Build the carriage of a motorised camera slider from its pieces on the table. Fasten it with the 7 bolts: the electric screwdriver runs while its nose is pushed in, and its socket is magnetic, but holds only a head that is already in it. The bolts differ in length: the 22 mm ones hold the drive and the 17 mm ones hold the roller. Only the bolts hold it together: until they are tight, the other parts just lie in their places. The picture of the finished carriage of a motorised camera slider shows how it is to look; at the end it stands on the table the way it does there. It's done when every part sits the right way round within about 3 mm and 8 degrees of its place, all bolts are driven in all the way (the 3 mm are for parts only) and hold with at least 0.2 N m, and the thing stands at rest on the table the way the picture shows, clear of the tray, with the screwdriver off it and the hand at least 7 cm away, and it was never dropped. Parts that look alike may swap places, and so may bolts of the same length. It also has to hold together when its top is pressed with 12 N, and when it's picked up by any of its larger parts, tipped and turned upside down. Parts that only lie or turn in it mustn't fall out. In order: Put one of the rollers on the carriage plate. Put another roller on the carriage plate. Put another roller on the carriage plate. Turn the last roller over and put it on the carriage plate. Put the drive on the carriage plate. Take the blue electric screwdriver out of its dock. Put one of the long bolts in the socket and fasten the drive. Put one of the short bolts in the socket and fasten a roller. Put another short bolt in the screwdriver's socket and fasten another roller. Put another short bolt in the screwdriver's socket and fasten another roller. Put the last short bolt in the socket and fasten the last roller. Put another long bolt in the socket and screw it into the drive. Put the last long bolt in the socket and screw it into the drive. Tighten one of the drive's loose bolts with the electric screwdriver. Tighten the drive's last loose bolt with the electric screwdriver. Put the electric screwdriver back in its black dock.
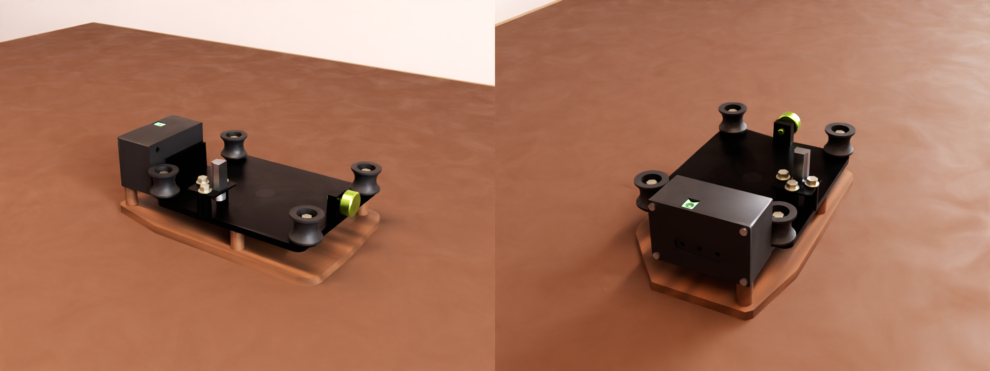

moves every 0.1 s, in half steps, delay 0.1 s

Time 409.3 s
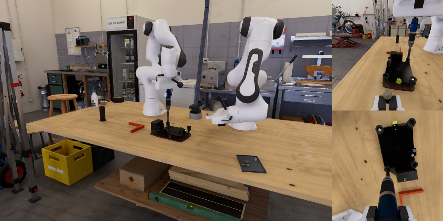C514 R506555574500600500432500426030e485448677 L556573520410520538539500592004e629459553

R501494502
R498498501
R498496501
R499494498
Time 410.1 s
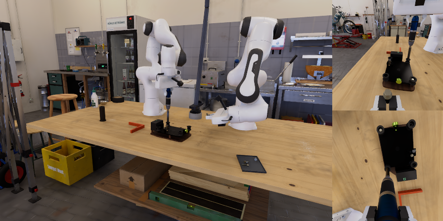C514 R506554574500600500434500425030e485448679 L556573520410520538539500592004e629459553

R500494500
hold
hold
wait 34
R500494500
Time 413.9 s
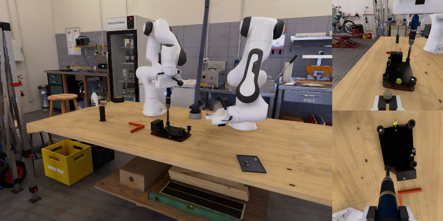C514 R506553574500600500434500425030e485448679 L556573520410520538539500592004e629459553

R500478500
R501458497e512502526
R506434494
R514422485
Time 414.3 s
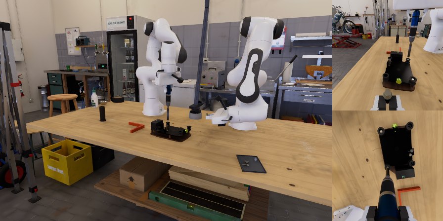C514 R506547574500600500434500425030e486449682 L556573520410520538539500592004e629459553

R533428464
R550442445
R562456430
R566460423 L500500500501500502500
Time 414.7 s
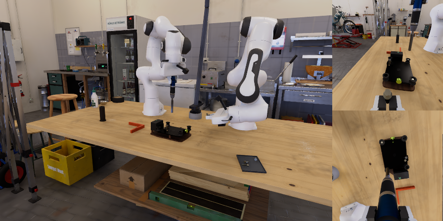C514 R514534566500600500433500425030e486449680 L556573520410520538539500592004e629459553

R568466422499502498500
R568468424
R568468424497500499500
R570468423
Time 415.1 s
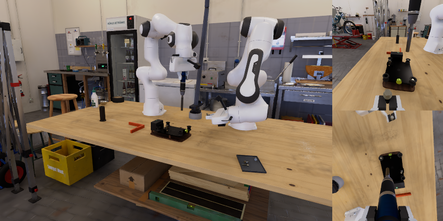C514 R528527550500600500433500426030e481450660 L556573520410519538539500592004e629459552

R574466422
R576468422499500498500
R574466422
R568468424
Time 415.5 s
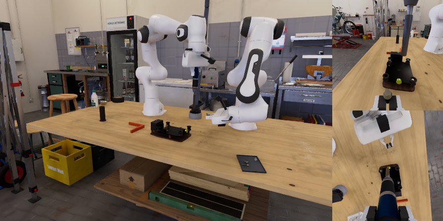C514 R543520534500600500433500426030e479458638 L556573520410519538539500592004e629459552

R562470432497502499500
R553478443
R535496464
R515512483
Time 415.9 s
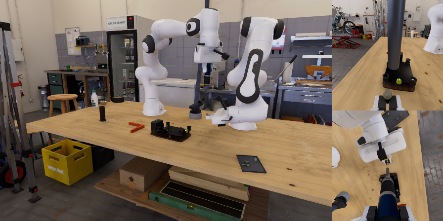C514 R554515522500600500432500427030e487472621 L556573520410519538539500592004e629459552

R505510494
L500500500
hold
hold
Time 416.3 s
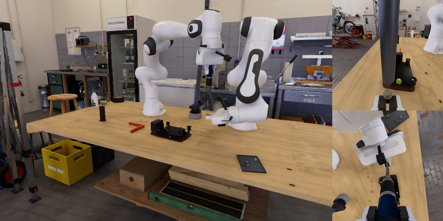C514 R557517520500600499432500427030e489475619 L556573520410519538539500592004e629459552

R500498500
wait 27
R500506500
R500520500
R500528500
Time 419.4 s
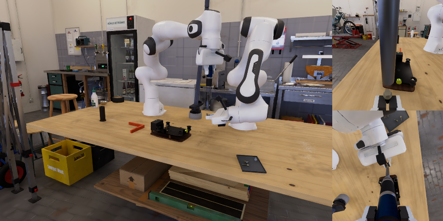C514 R557518520500600499432500427030e489475619 L556573520410519538539500592004e629459552

R498528501
R500518500
R500514500
R500510500
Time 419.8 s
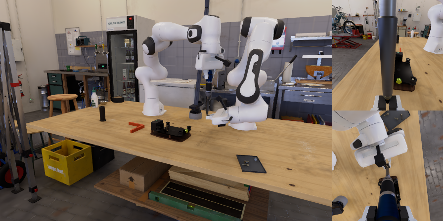C514 R556523520501600499432500427030e488475619 L556574520410519538539500592004e629459552

hold
hold
R500508500 L500496500
hold
R500510500
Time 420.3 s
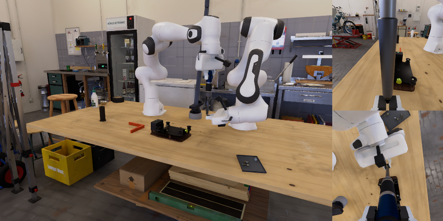C514 R556523520501600499432500427030e488475619 L556574520410519538539500592004e629459552

hold
hold
hold
hold
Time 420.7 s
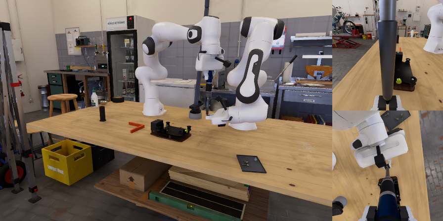C514 R556524520501600499432500427030e488475619 L556574520410519538539500592004e629459552

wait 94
R498506501500498500500
R498506501500496500500
R500506500500494500500
R500508500501492502500
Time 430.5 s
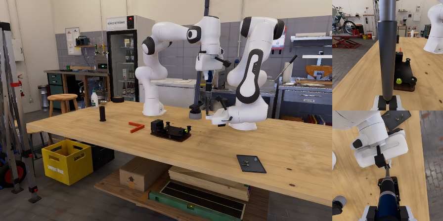C514 R556524520501600499433500425030e488475619 L556574520410519538539500592004e629459552

R500508500500492500500
R498508501500492500500
R498506501500494500500
R498506501500494500500
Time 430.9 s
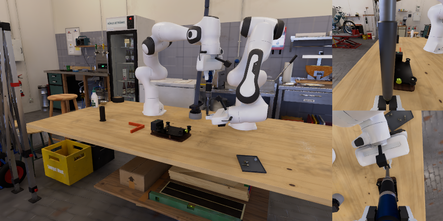C514 R556524520501600499438500422030e487475619 L556574520410519538539500592004e629459552

R500506500500494500500
R500508500
hold
hold
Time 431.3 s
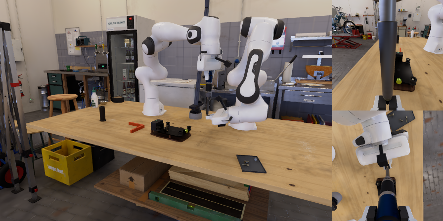C514 R556524520501600499440500420030e487475619 L556574520410519538539500592004e629459552

hold
hold
hold
hold
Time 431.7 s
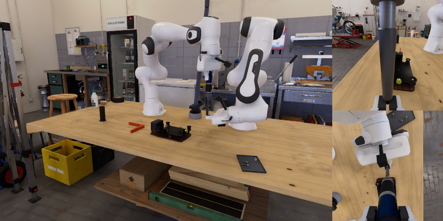C514 R556524520501600499440500420030e487475619 L556574520410519538539500592004e629459552

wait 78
L500498500500500500515
L500498500500500500512
hold
R500500500
R500492500 L504500499
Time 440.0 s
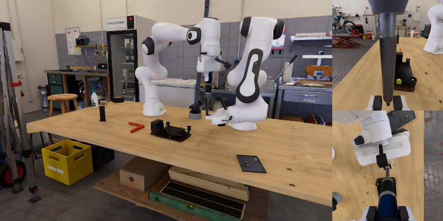C514 R556525520501600499440500420030e487475619 L556573520410519538539500592016e629459553

R499482503 L517498493
R491474505 L530496482501498497500
R467488515500504500500 L548502466501498483500
R440512523500506500500 L556514451502496466500
